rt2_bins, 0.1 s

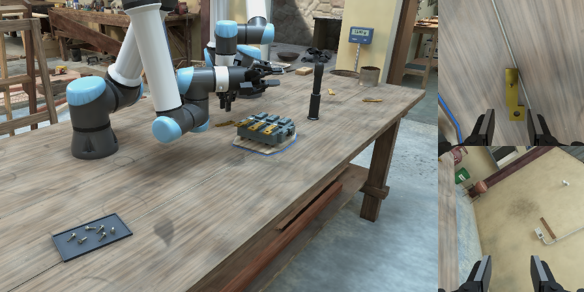R 488 -32 244, 62 78 0, 40 -31 86, 40. L 241 34 87, -1 0 -100, -94 33 1, 34. Camera 1072 -979 520, -59 69 -42, 76 65 1

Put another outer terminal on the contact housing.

0 128 128 128 128 128 128 134 128 128 128 128 128 128 154
